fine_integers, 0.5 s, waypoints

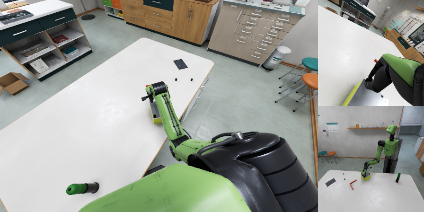R 571 -152 892, 0 0 -100, 100 1 0, 6, tips 16 30 124, 16 58 126, 7 45 63, -10 44 56. Base. Head -22 56. Camera 116 -27 1505, 52 -21 -83, -38 -93 0
57118,-15204,89212,-22107,-22298,43,608,1564,3048,12423,1573,5808,12574,650,4504,6299,-1003,4359,5553,0,0,0,-3855,9772

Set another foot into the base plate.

56881,-15196,86990,-22114,-22300,38,0,1598,3844,12226,1683,5002,12326,646,4507,6294,-1002,4366,5555,3,0,0,-3847,9745
